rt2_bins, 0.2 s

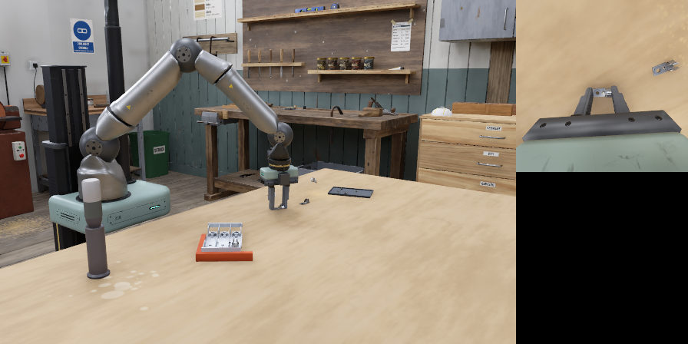R 470 338 17, -5 2 -100, 49 87 0, 34. Base. Camera 1278 -788 430, -60 77 -22, 79 62 0

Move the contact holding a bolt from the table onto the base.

0 129 125 153 128 128 124 181 128 128 128
